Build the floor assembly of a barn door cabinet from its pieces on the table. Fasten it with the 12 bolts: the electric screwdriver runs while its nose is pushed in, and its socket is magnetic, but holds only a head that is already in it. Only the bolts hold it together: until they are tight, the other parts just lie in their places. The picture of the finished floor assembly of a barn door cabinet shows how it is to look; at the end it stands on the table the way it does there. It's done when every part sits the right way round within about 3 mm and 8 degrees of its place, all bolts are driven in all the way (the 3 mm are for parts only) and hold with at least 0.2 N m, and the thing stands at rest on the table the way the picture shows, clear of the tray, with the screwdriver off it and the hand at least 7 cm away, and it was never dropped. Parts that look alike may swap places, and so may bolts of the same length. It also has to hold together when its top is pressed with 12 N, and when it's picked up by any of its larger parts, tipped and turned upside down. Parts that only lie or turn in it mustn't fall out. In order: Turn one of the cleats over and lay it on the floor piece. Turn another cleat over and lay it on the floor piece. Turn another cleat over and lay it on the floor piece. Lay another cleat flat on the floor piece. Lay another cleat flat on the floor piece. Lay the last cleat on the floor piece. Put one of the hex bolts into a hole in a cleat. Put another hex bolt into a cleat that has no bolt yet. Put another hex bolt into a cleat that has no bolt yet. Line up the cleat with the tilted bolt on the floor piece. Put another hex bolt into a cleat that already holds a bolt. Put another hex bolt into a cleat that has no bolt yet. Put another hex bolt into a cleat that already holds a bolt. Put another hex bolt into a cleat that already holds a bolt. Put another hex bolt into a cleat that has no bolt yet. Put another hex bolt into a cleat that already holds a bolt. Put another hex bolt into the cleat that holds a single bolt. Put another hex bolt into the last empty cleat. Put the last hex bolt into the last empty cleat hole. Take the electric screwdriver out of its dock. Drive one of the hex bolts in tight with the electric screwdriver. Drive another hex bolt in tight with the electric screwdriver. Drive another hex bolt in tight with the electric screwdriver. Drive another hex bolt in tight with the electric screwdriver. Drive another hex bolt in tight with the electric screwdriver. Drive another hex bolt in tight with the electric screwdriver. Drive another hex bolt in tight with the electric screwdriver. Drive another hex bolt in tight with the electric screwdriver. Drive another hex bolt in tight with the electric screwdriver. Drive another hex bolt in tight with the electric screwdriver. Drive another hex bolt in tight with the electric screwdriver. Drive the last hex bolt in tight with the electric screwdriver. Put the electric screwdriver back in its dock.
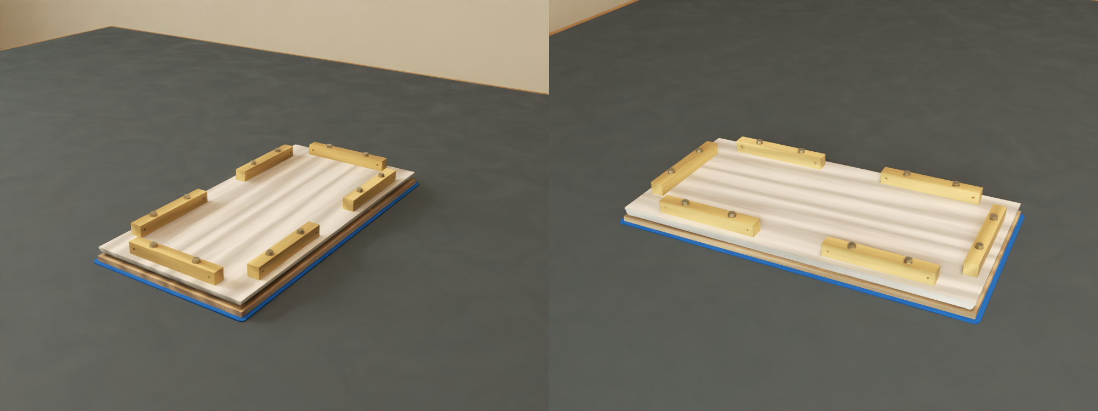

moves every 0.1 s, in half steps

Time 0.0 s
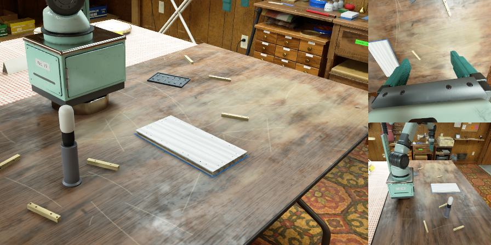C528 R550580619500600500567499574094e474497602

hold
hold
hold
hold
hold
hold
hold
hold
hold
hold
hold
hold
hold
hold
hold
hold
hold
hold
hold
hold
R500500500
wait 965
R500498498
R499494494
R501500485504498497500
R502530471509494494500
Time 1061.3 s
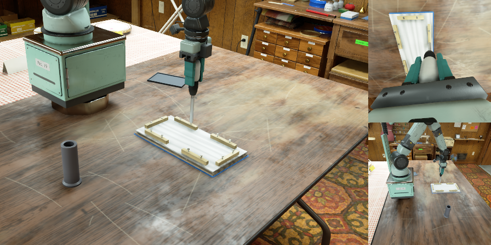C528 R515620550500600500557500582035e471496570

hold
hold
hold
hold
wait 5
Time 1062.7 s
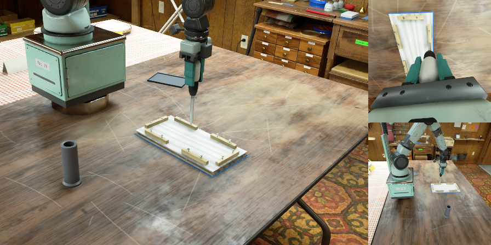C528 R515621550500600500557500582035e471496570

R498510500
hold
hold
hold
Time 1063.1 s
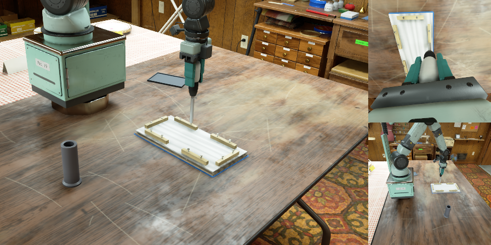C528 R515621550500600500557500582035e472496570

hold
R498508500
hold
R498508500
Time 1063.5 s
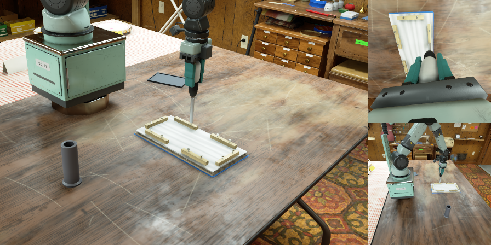C528 R515621550500600500557500582035e472496570

hold
hold
hold
R498508500
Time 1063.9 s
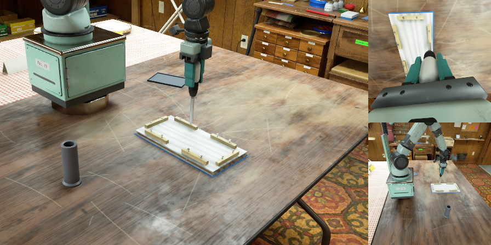C528 R515621550500600500557500582035e472496570

hold
hold
R496508501
hold
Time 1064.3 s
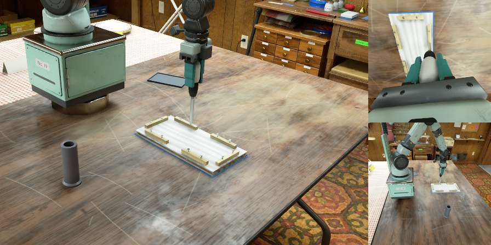C528 R515621550500600500557500582035e472497570

hold
hold
R496508501
hold
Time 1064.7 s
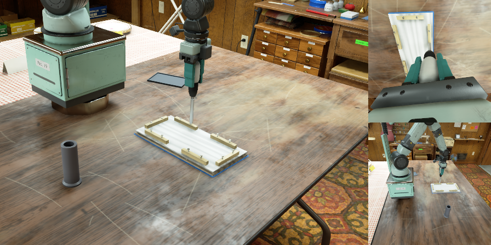C528 R515622550500600500557500582035e472496570

hold
R498508500
hold
hold
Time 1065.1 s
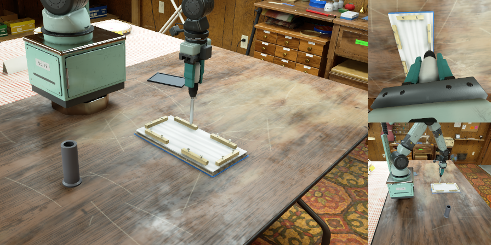C528 R515622550500600500557500582035e472497570

hold
hold
hold
hold
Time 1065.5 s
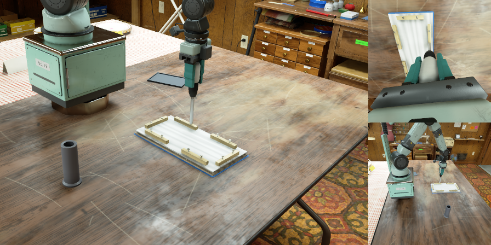C528 R515622550500600500557500582035e472497570

R498508502
hold
hold
R496508501
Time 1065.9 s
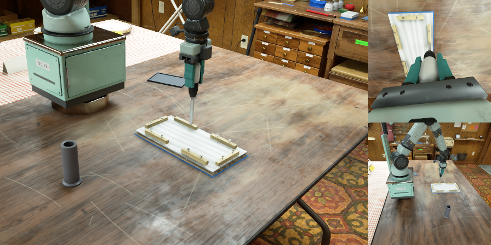C528 R515622550500600500557500582035e472497570

hold
hold
hold
hold
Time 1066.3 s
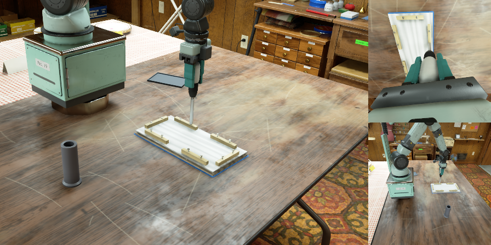C528 R515622550500600500557500582035e472497570

hold
R498508500
hold
hold
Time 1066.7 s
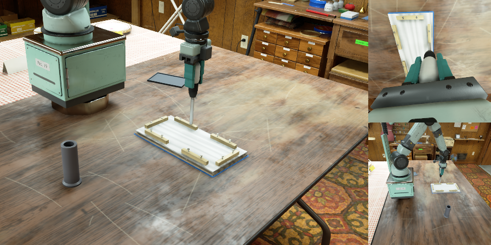C528 R515622550500600500557500582035e472497570

hold
hold
hold
hold
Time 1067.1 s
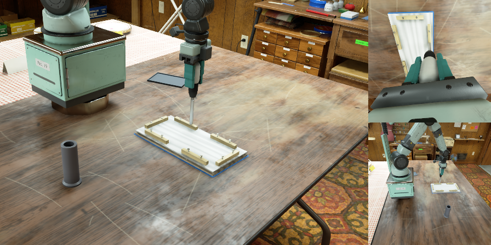C528 R515622550500600500557500582035e472497570

hold
hold
hold
R496508501
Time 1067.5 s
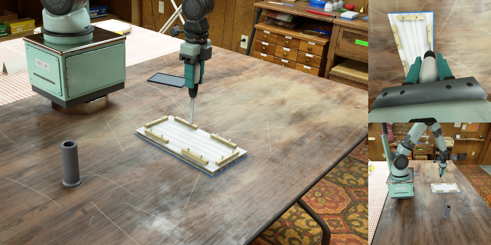C528 R515622550500600500557500582035e472497570

hold
R496508501
hold
hold
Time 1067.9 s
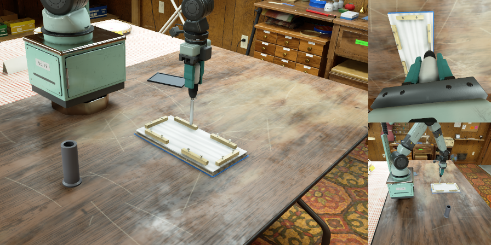C528 R515622550500600500557500582035e472497570

hold
hold
hold
hold
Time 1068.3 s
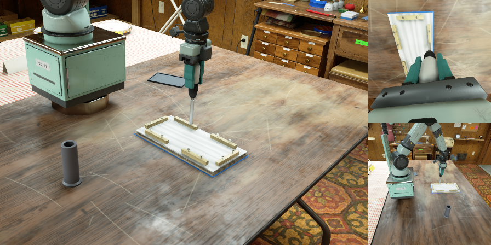C528 R515622550500600500557500582035e472497570

hold
hold
hold
hold
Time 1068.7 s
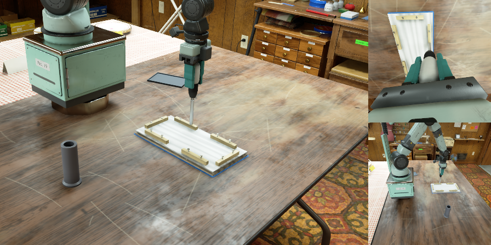C528 R515622550500600500557500582035e472497570

hold
hold
hold
hold
hold
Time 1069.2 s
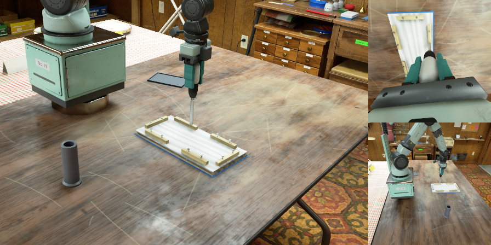C528 R515622550500600500557500582035e472497570

hold
hold
hold
hold
hold
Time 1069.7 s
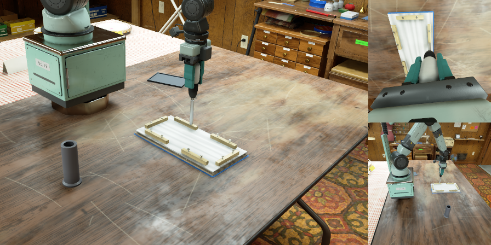C528 R515622550500600500557500582035e472497570

hold
hold
hold
hold
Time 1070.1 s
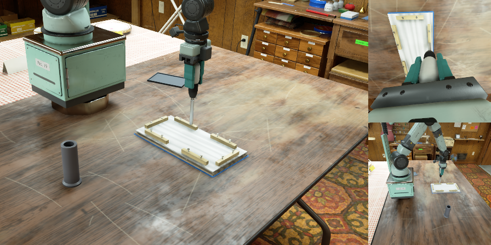C528 R515622550500600500557500582035e472497570

hold
hold
hold
hold
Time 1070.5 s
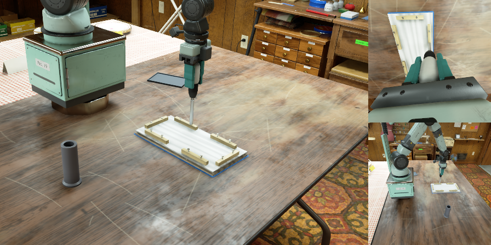C528 R515622550500600500557500582035e472497570

hold
hold
hold
hold
hold
